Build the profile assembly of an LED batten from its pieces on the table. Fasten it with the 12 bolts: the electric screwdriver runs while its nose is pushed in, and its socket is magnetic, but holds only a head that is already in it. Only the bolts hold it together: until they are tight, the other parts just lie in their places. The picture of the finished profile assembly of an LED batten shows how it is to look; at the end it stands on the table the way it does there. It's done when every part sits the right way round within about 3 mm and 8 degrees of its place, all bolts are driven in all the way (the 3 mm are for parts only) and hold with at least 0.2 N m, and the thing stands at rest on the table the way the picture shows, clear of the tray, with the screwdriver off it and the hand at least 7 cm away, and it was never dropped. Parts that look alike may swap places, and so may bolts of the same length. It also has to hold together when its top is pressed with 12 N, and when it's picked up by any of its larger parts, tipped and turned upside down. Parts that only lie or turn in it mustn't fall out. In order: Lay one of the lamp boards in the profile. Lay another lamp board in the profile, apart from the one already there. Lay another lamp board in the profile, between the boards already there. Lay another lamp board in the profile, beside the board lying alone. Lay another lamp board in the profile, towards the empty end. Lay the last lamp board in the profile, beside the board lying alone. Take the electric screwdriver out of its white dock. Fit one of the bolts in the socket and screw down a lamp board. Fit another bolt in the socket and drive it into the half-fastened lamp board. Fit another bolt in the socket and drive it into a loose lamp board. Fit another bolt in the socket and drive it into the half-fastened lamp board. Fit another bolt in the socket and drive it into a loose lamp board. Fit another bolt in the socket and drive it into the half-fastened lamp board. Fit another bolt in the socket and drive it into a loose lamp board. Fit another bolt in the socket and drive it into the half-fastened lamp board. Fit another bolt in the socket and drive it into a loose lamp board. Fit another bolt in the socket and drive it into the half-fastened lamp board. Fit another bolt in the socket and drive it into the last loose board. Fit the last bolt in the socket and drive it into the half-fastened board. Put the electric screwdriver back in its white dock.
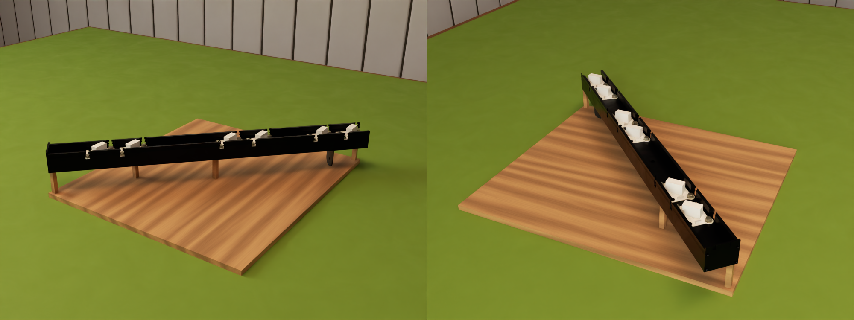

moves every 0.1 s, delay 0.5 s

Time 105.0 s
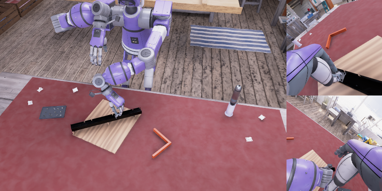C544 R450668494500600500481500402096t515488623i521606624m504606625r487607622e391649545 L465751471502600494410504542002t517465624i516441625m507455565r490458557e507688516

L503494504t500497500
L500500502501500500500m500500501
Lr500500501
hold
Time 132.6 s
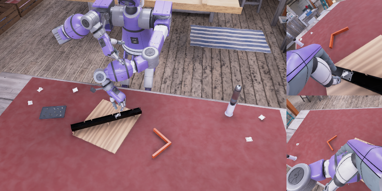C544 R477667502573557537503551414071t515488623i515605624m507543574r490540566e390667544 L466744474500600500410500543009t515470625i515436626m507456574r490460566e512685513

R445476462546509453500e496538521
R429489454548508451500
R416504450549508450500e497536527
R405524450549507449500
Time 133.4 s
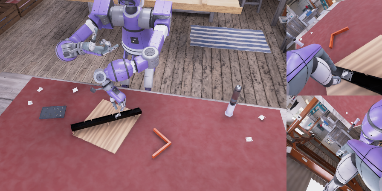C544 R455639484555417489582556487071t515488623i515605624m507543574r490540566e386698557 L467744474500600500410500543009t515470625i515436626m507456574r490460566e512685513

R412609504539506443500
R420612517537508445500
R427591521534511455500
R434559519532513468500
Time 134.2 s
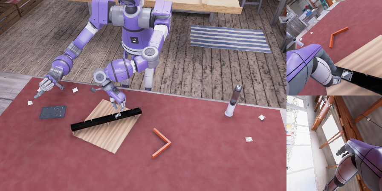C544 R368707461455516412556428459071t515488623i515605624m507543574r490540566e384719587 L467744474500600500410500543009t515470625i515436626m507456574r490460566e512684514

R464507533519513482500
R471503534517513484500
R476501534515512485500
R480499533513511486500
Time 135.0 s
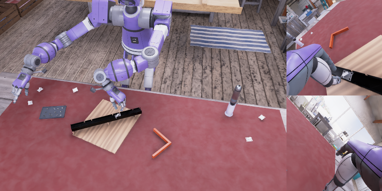C544 R326732487471591469486464408071t515488623i515605624m507543574r490540566e370703593 L467744474500600500410500543009t515470625i515436626m507456574r490460566e512684514

R495495516506505493500
R497496512505504495500
R498497509503503497500
hold
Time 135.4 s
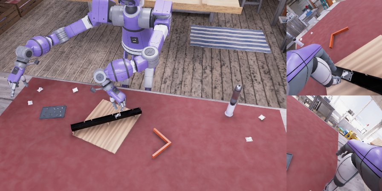C544 R319731502488599489466486407071t515488623i515605624m507543574r490540566e367696595 L466744474500600500410500543009t515470625i515436626m507456574r490460566e512684514

R500500501
hold
hold
hold
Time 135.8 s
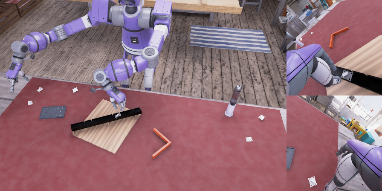C544 R318729510498600499457498410071t515488623i515605624m507543574r490540566e365693595 L467744474500600500410500543009t515470625i515436626m507456574r490460566e512684514

hold
R500502500t500503501i500491502
R500509500t500508502i500486502
R500518500t500511501i500484501
R500530500t500512500i500488500
R500539500t500510500i500489500
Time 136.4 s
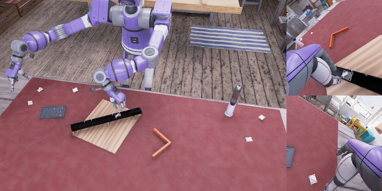C544 R317729511499600500456499410071t515488623i515605624m507543574r490540566e365692596 L467744474500600500410500543009t515470625i515436626m507456574r490460566e512684514

R500543500500500499500t500511500i500488500
R499540500t500512500i500488500
R500531500t500511500i500488500
R500519500t500510500i500487500
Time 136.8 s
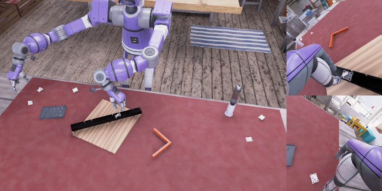C544 R317735511499600500456499410053t515498625i515589626m507543574r490540566e366694596 L467744474500600500410500543009t515470625i515436626m507456574r490460566e512684514

R500508500t500509500i500494500
Rt500510500i500495500
Rt500511500
Rt500505499i501492498
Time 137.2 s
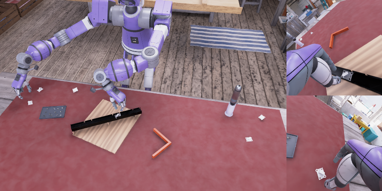C544 R317752511501600500456500410032t515512625i515575626m507543574r490540566e369700594 L466744474500600500410500543009t515470625i515436626m507456574r490460566e512684514

Rt501517495i503480493m500500497r500501498
Rt503525490i505473488r500500497
Rt502519493i503483493m500500497r500500497
Rt499492503i497516505m500500502r500500502
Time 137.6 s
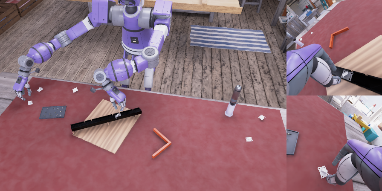C544 R317756511500600500456500410016t515523625i515566626m507543574r490540566e370702593 L467744474500600500410500543009t515470625i515436626m507456574r490460566e512684514

Rr500500503
hold
hold
hold
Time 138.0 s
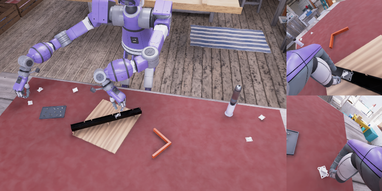C544 R317756511500600500456500410000t516538621i518548620m507543572r490540564e370702593 L467744474500600500410500543009t515470625i515436626m507456574r490460566e512684514

hold
hold
hold
hold
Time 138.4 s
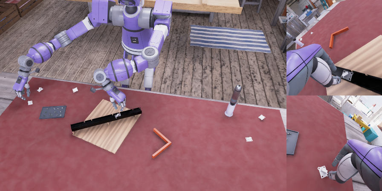C544 R317756511500600500456500410008t515530624i515564625m507543574r490540566e370702593 L467744474500600500410500543009t515470625i515436626m507456574r490460566e512684514

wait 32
R501503499500499500500
R502507498501498500500
R504510497501497501500
R505513496500496501500
R504514498
R502512499
R501509500
R501507499
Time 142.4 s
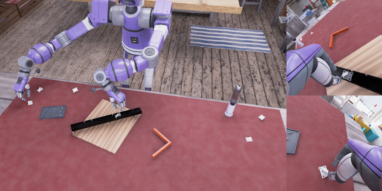C544 R318757511500600500457500410008t515530624i515564625m507543574r490540566e370703592 L467744474500600500410500543009t515470625i515436626m507456574r490460566e512684514

hold
R500501500
hold
Rt500504500i501496500
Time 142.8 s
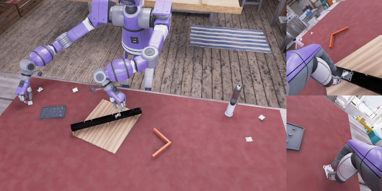C544 R319763510500600500461500408008t515530624i515564625m507543574r490540566e372705591 L466744474500600500410500543009t515470625i515436626m507456574r490460566e512684514

hold
Rt500504500i500496500
Rt500504500i500496500
Ri500496500
Rt500503500i501496500
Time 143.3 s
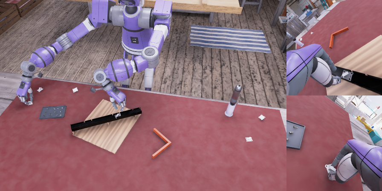C544 R320765510500600500461500408008t515530624i515564625m507543574r490540566e372706590 L467744474500600500410500543009t515470625i515436626m507456574r490460566e512684514

Rt500504500i501496500
Rt500501500i500499500
Rt500505498i500495498m500500499r500500499
Rt501506497i501493497m500500497r500500497
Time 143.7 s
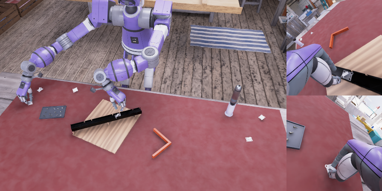C544 R319765510500600500461500408001t515535624i516559625m507543574r490540566e372706590 L467744474500600500410500543009t515470625i515436626m507456574r490460566e512684514

Rt500508498i501492498
Ri501493498m500500497r500500497
Rm500500497r500500497
Rt501507498m500500497
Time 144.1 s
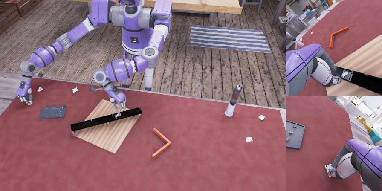C544 R319764510500600500460500408000t515536625i516557626m507543574r490540566e372706590 L467744474500600500410500543009t515470625i515436626m507456574r490460566e512684514

Rm500500497r500500497
Rm500500497
Rm500500497r500501498
Rm500501498
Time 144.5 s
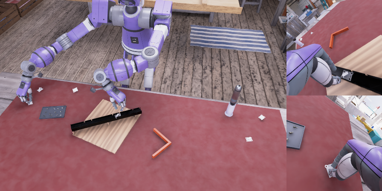C544 R319764510500600500461500408000t515537624i516556626m507543571r490540563e372706590 L467744474500600500410500543009t515470625i515436626m507456574r490460566e512684514

Rr500501499
Rm500501499r500501499
Rr500501499
hold
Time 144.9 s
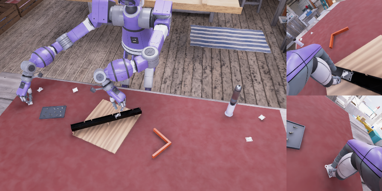C544 R319764510500600500461500408000t515537624i516556625m507544566r490540559e372706590 L467744474500600500410500543009t515470625i515436626m507456574r490460566e512684514

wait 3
R499498500
R499495500
R500490500
R500486500
R500479500t502507498
R500473500
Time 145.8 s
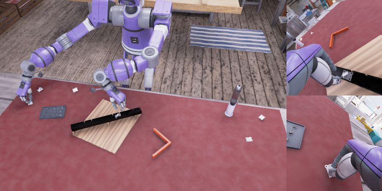C544 R319764510500600500461500408000t515537624i516556625m507545565r490542557e372706590 L467744474500600500410500543009t515470625i515436626m507456574r490460566e512684514

R500470500
R500472500
R500478500t501507498
R500487500
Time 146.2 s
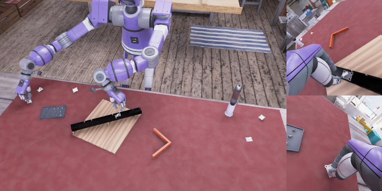C544 R319759510500600500461500408000t515537624i516556625m507545565r490542557e371704591 L467744474500600500410500543009t515470625i515436626m507456574r490460566e512684514

R500494500
hold
hold
hold
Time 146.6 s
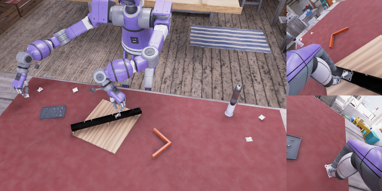C544 R319747510499600500460500408000t516537624i516556625m507545565r490542557e369700594 L467744474500600500410500543009t515470625i515436626m507456574r490460566e512684514

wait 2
B501502500
B502506500
R501500499 B503511500
B505515500
B507519499
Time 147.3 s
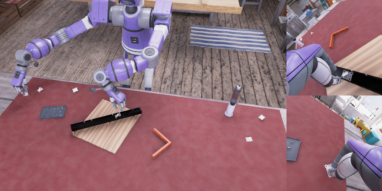C544 R319745510500600500461500408000t516537624i516556625m507545565r490542557e368699594 L466744474500600500410500543009t515470625i515436626m507456574r490460566e512684514

Rt500508498 B508523499
B509526499
B509529500
B510531500
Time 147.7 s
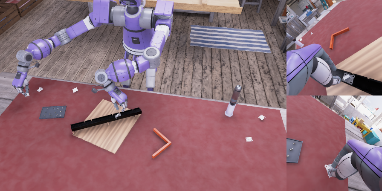C544 R322745508500600500461500408000t516537624i516556625m507545565r490542557e370699593 L469744473500600500410500543009t515470625i515436626m507456574r490460566e514684512

B511534499
B512535499
B513537499
B513537499
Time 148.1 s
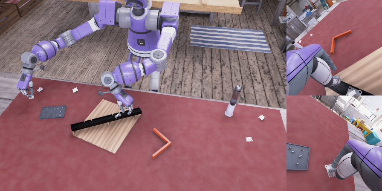C544 R332745503500600500460500408000t515537625i516556626m507545565r490542557e379699588 L479744467500600500410500543009t515470625i515436626m507456574r490460566e523684507

L500500500 B513537499
B512536500
B512536500
B511535499
